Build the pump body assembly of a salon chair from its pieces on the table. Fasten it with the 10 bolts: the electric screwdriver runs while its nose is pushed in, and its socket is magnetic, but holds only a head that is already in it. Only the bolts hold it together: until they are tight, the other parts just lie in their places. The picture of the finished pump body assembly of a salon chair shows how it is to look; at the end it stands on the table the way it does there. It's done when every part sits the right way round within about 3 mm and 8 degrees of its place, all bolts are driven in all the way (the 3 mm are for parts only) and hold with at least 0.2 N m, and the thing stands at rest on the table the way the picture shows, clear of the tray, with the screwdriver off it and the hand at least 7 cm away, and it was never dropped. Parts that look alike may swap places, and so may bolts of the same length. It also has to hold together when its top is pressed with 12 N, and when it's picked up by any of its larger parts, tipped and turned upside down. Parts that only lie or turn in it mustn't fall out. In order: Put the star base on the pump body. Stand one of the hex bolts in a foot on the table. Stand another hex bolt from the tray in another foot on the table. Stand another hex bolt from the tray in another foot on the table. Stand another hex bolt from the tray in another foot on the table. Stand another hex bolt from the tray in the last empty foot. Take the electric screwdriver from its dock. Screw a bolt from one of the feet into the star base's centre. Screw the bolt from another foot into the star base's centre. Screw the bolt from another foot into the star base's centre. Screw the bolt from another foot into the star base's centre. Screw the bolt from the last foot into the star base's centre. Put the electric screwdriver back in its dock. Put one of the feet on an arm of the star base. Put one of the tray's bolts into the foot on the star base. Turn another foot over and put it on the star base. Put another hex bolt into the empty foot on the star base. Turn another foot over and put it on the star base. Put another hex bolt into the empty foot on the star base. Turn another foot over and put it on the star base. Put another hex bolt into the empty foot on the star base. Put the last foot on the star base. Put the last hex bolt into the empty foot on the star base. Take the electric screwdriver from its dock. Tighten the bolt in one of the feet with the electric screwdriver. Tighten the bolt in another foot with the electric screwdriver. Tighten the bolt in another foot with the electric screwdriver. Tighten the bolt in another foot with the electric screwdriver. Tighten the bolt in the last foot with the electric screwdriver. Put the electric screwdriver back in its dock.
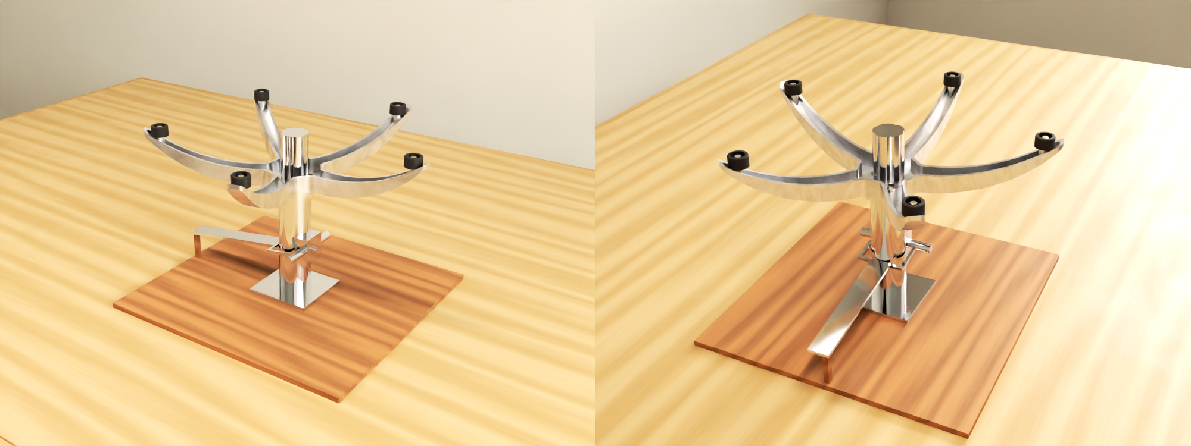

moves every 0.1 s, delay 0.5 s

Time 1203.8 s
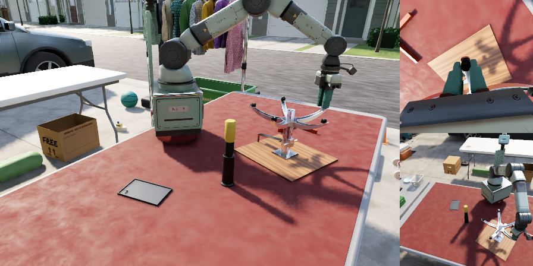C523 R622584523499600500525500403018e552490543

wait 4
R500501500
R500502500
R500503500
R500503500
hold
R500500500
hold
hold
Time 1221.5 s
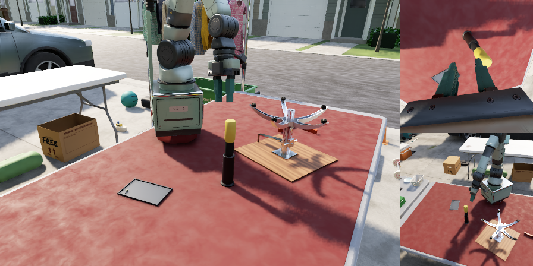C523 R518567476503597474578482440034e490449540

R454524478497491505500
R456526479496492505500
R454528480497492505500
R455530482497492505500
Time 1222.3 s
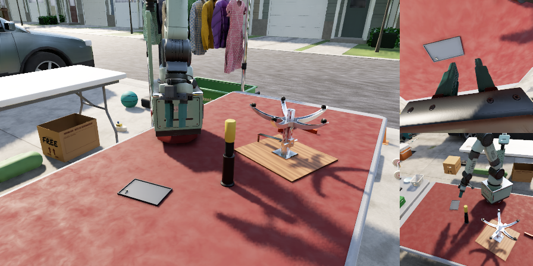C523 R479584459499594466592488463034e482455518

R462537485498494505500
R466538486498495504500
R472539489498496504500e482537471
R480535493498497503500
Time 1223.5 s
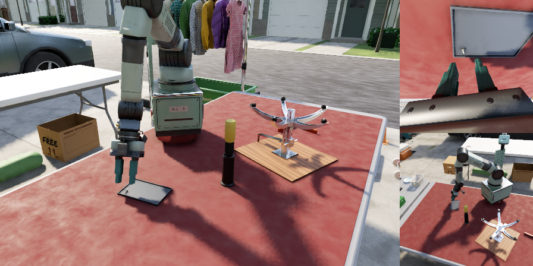C523 R442624443494591458599500485034e458490479

hold
hold
hold
hold
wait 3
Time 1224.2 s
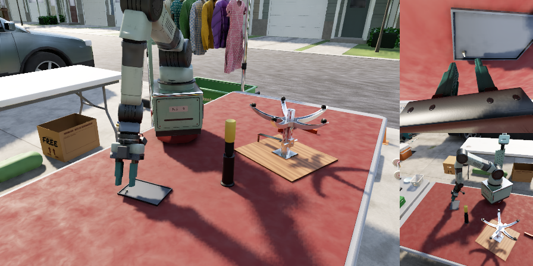C523 R442626443494591458599500485034e458492477

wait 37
R500501500500500500496
hold
R499502501500499500500
R499503501500499500496
R500504501
R500505500500500500496
R500506500
R500505500500500500496
R500505500
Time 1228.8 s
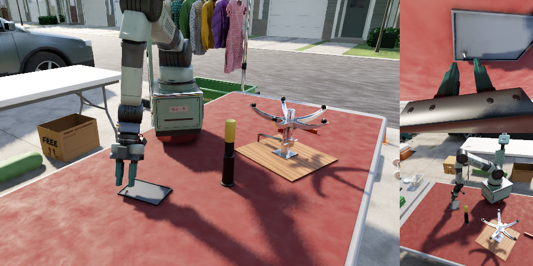C523 R442626443494591458599500485025e458493477

R500504500500499500496
R500504500
R500504500500500500496
R500505501
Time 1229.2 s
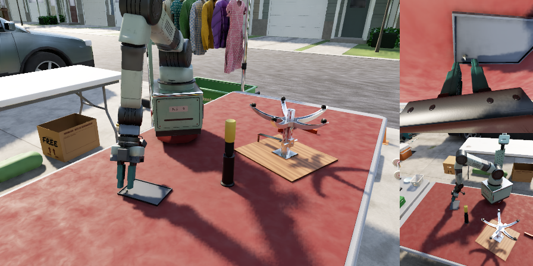C523 R442628443494591458599500485017e458495476

R500504501
R500503500
R500503500
hold
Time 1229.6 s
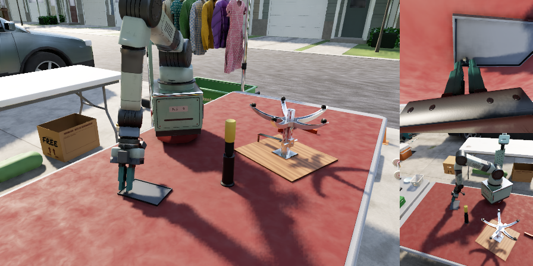C523 R442630443495591458599500486009e458496475

R500500500
hold
hold
hold
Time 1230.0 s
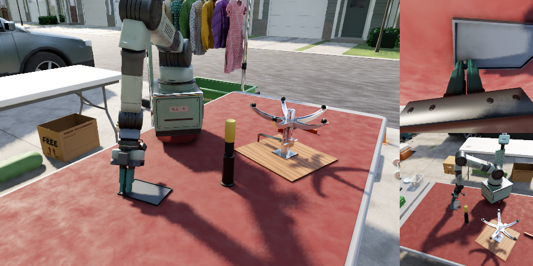C523 R442632444494591458599500486009e458498474

hold
hold
hold
R500500500500500500497
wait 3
R500500500500500500497
hold
hold
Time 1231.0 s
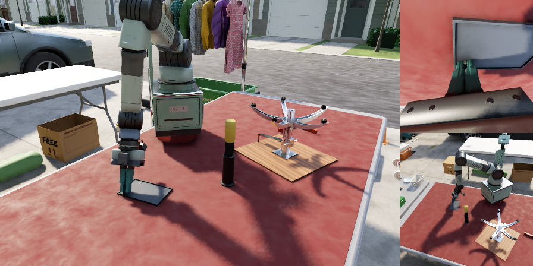C523 R442632444494591458599500486006e458498474

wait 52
R500497500
R500494500500501500500
R501492500499503500500
R501493499499506500500
R501495499500508500500
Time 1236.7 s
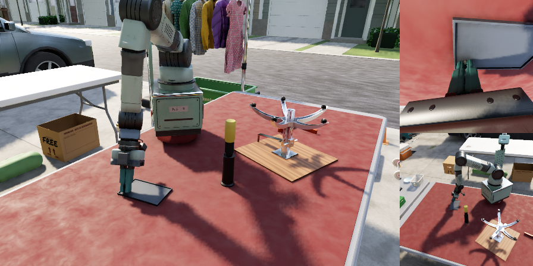C523 R442632444494591458599500486006e458498474

R501498499500510500500
R501502499500509500500
R501504499500506500500
R500504499501503500500
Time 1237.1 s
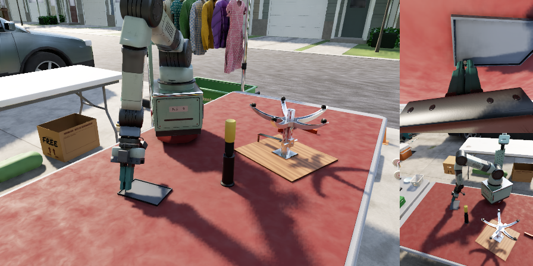C523 R442629444493590457599499483006e458496475

R500503500
hold
R501501501
hold
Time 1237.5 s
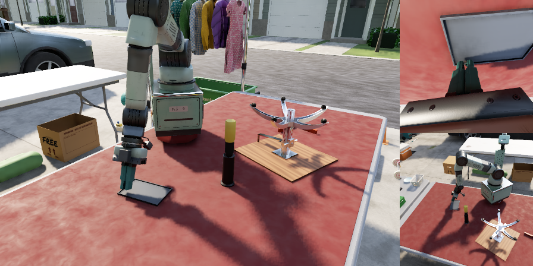C523 R442629443488590459596499471006e463495475

hold
hold
hold
hold
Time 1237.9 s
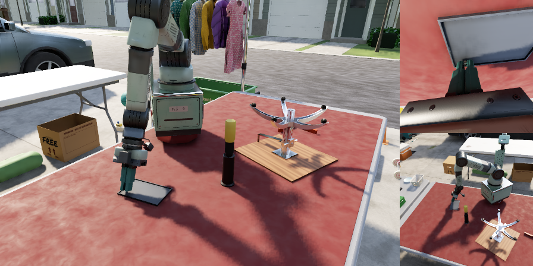C523 R442630443487591460595500469006e464496474

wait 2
R500501500
R500502500
R500503500
R500504500
R500504500
R500503499
R500500500
R500500500
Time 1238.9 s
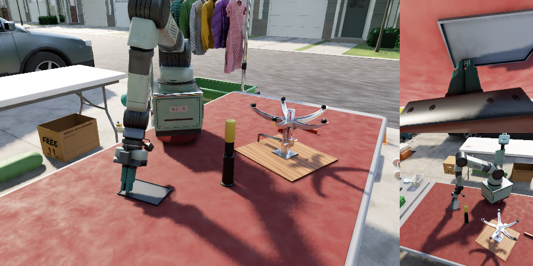C523 R442630443487591460595500469006e464497474

hold
hold
hold
hold
hold
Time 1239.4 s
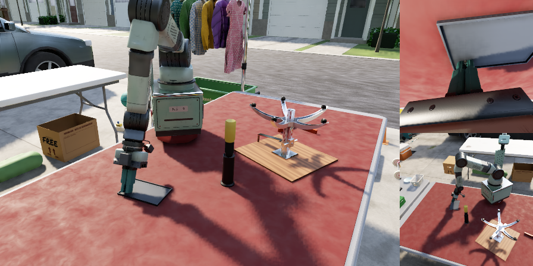C523 R442631443487591460595500469006e464498473

R500500500500500500504
hold
hold
hold
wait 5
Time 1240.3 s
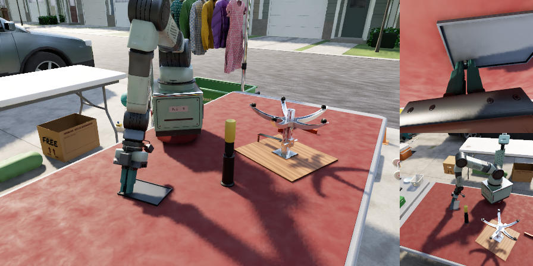C523 R442632443487591460595500469010e464498473

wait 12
R500497500
R500494500500500500524
R500492501503501500500
R500492502506501500500
R501494503510501499500
R501496505514501498500
R501497507516501496500
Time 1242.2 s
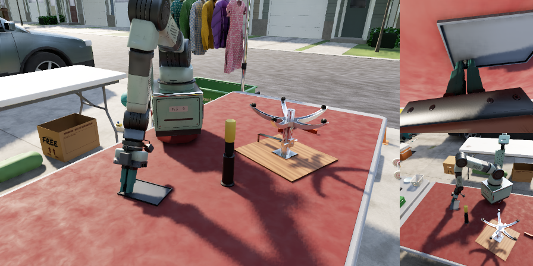C523 R442631443487591460595500469010e464498473

R503498508517500494500
R503498506515500493500
R502499505513499493500
R502499504509500494500
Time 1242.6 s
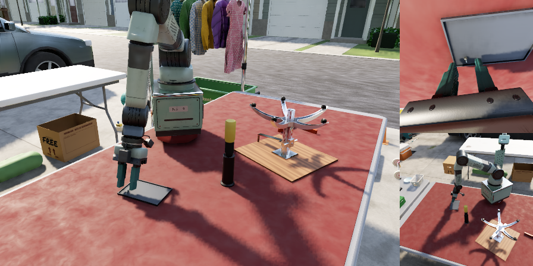C523 R443628444488594470595502468034e464494476

R501499503506500496500
R501499501503500497500
hold
hold
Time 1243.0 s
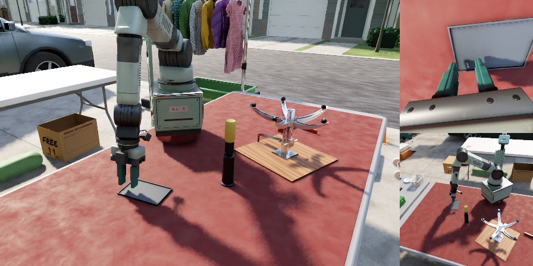C523 R443627447495599491595502468034e454492479

hold
hold
hold
hold
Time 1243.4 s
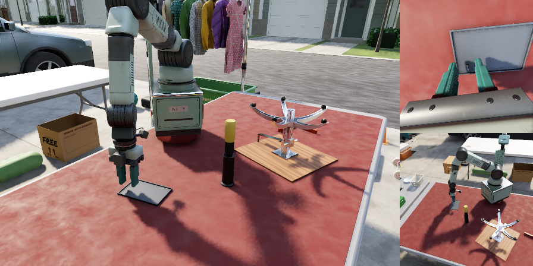C523 R444627448500600499595500469034e447493480

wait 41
R500500500500500500495
R501502500
R501504500
R500505501500500500495
R500505501
R501505501500501500495
R501506500
R500505500500500500495
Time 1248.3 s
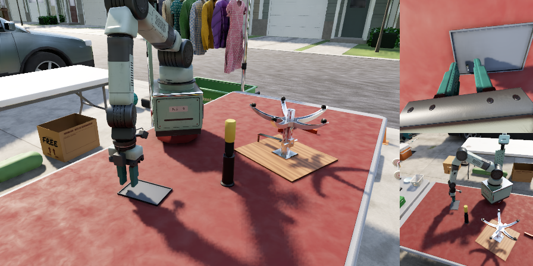C523 R444627448500600499595499469029e447493480

R499505500
R500504500500500500497
R500504500
R500504500
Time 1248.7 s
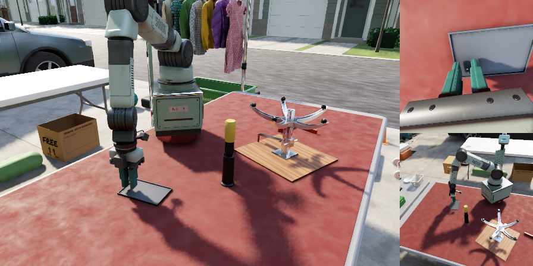C523 R444629448500600499595499468020e447495479

R500504500
R500504500
R500504500
R500503500
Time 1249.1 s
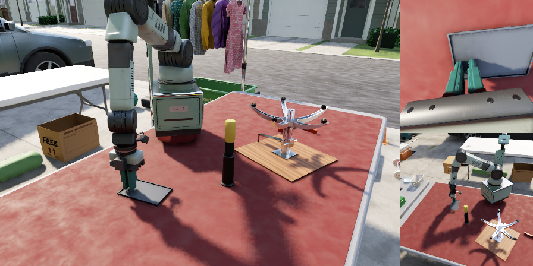C523 R444631448500600499595499468012e447497478

R500500500
hold
hold
hold
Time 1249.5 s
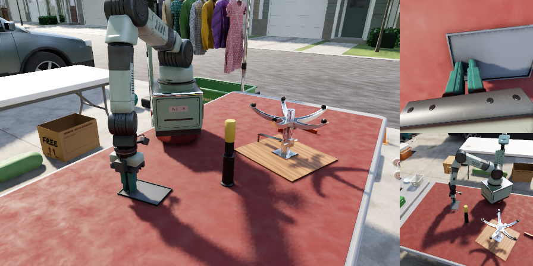C523 R444633448500600499595499468012e447498478

hold
hold
hold
R500500500500500500488
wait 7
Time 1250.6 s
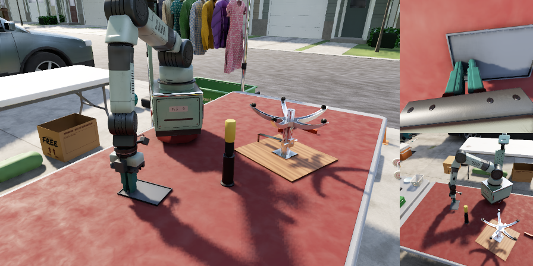C523 R444633448500600499595499468006e447498478

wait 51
R500498500
R500494500
R502488501501500500500
R506482503
R514476506503501499500
R522471509504502497500
R530467513506502496500
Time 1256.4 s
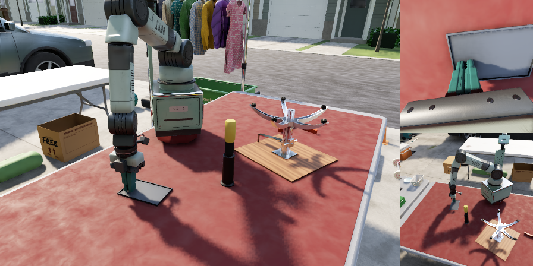C523 R444632448500600499595499468006e447498478

R536465517507502496500
R540466519508502495500
R543469520509502494500
R544472520510502494500
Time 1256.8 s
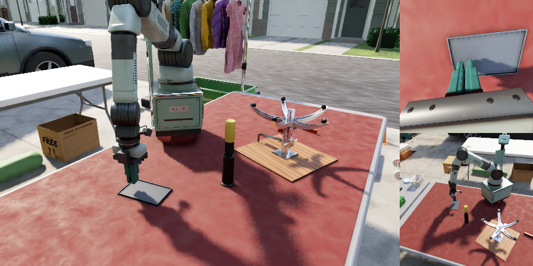C523 R448624450501600502594500467006e449492481

R546473522510503494500e510485511
R546475521509503494500
R547475521510503494500
R548476521510503493500
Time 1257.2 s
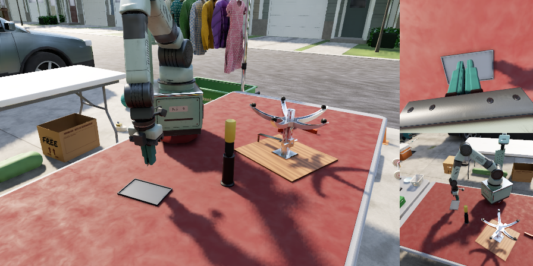C523 R463610457507599511593497464006e454480487

R547477522510503493500
R548479522510502494500e509494505
R550480523510503494500
R550481522510503493500
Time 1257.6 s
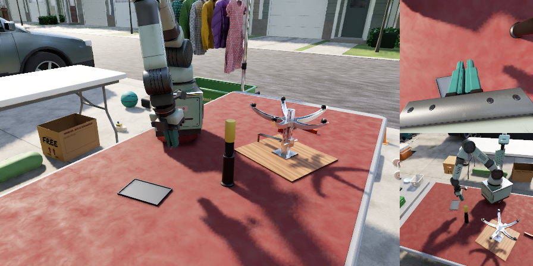C523 R482599466516596524591495460006e459474492

R550482522510503493500
R550484523510503493500
R550485523510503493500e508504494
R551486523510503493500
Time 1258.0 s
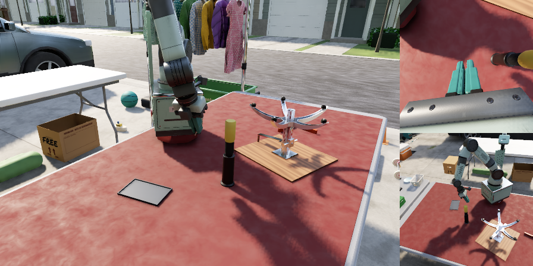C523 R502590476525590537589494456006e464470495

R553487523510503493500
R553488523510503494500
R553489523510503493500e512513486
R551490522511503493500
